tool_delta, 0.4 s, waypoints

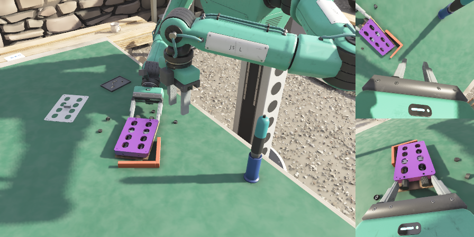R -123 744 1013, -12 50 -86, -99 0 14, 90. L 3 486 717, 0 100 1, 58 1 -82, 44. Base. Camera 1527, 0 59 80, 100 0 0

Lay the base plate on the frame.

R509502483501497498500 L500500500 B500500500
